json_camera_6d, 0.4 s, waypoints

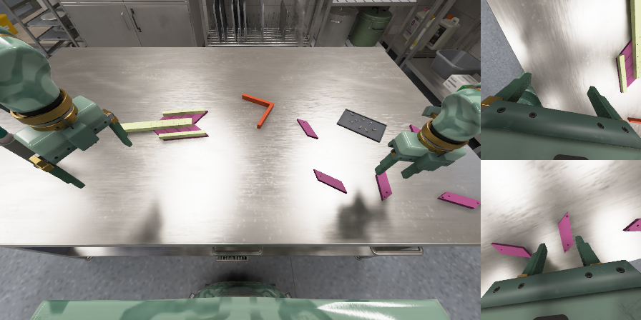R 398 30 480, -1 56 83, 99 13 -8, 56. L -292 0 391, 0 56 83, 50 -72 49, 110. Base. Head 0 56. Camera 481, 0 -56 -83
{"right": {"position": [0.398, 0.030, 0.480], "rotation": [0.155, -0.815, 0.558, 0.988, 0.131, -0.082], "gripper": 0.056}, "left": {"position": [-0.292, 0.000, 0.391], "rotation": [-0.867, -0.413, 0.277, 0.498, -0.716, 0.489], "gripper": 0.110}, "base": [0.000, 0.000, 0.000], "head": [-0.002, 0.976]}

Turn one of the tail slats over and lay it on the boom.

{"right": {"position": [0.405, 0.034, 0.485], "rotation": [0.176, -0.815, 0.552, 0.984, 0.146, -0.097], "gripper": 0.056}, "left": {"position": [-0.292, 0.000, 0.391], "rotation": [-0.867, -0.413, 0.278, 0.498, -0.716, 0.490], "gripper": 0.110}, "base": [0.000, 0.000, 0.000], "head": [-0.001, 0.976]}
